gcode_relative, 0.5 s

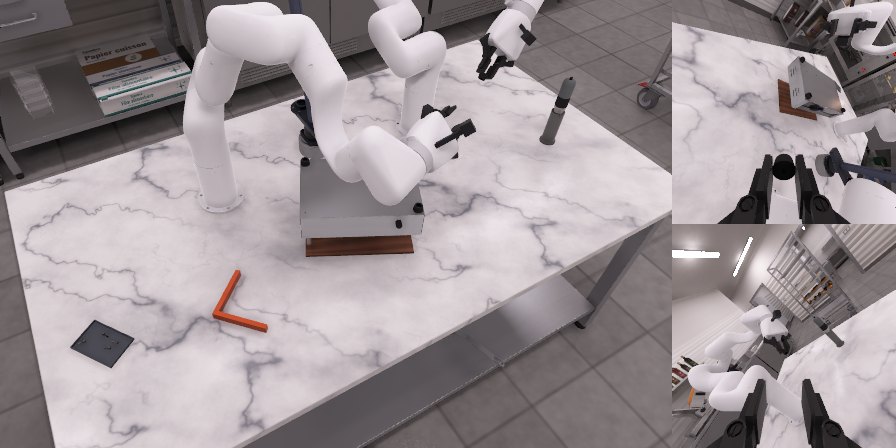R 425 125 339, -41 91 -2, 63 27 -73, 36. L 236 405 287, 30 -75 -59, -42 -66 62, 22. Camera 1110 -552 1049, -58 33 -75, 49 87 0

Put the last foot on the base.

T1 G91 G1 X-0.1 Y13.6 Z-0.5 A1.5 B1.6 C0.3 S36.1
T2 G91 G1 X63.5 Y-79.6 Z43.5 A-12.2 B-5.0 C0.8 S0.4
